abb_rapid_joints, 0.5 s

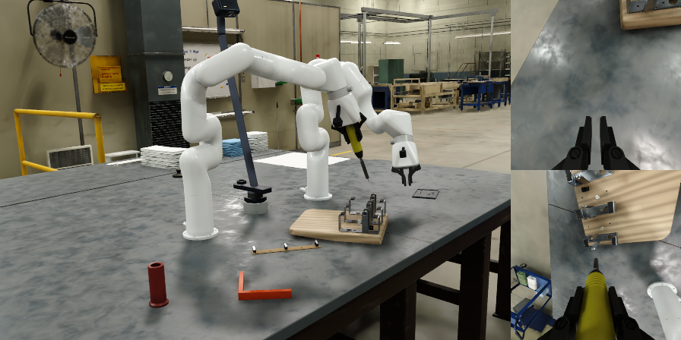R joints 19 2 36 106 0 53 128, 385 129 323, 18 28 -94, -93 -25 -25, 33. L joints -20 -7 -5 149 41 38 -125, 432 438 112, 29 -32 -90, -89 -43 -13, 11. Camera 1361 -1286 538, -71 68 -19, 69 72 -4
T_ROB_R: MoveAbsJ [19.3,1.5,35.5,106.4,-0.1,53.0,128.1], vmax, fine, tool0;
T_ROB_R: g_MoveTo 32.8;
T_ROB_L: MoveAbsJ [-20.0,-7.4,-5.3,149.3,41.4,38.0,-124.5], vmax, fine, tool0;
T_ROB_L: g_MoveTo 11.0;

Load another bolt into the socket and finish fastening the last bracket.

T_ROB_R: MoveAbsJ [23.3,5.8,37.3,110.5,-16.7,53.1,133.5], vmax, fine, tool0;
T_ROB_R: g_MoveTo 0.0;
T_ROB_L: MoveAbsJ [-26.9,0.2,-7.6,145.4,21.7,29.3,-92.9], vmax, fine, tool0;
